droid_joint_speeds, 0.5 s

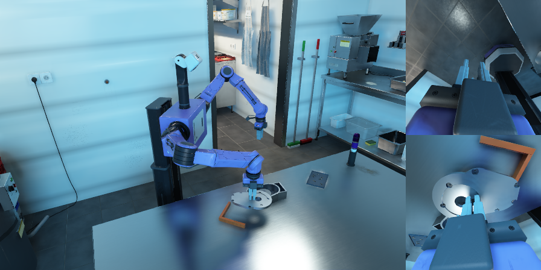R joints 117 59 50 107 -57 -84 144, 484 -296 98, -1 1 -100, -98 -19 1, 8. L joints 150 42 1 112 -41 -54 21, 449 371 102, 1 1 -100, -26 -97 -1, 25. Torso joints 701. Base. Camera 607 -1397 964, -28 86 -43, 96 29 -5

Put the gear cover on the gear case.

[-0.21, -0.55, 0.18, -0.49, 0.20, 0.01, -0.42, 1.00, 0.03, 0.00, -0.01, 0.01, 0.02, -0.02, 0.00, 0.74, -0.010, 0.000, 0.000, 0.000]
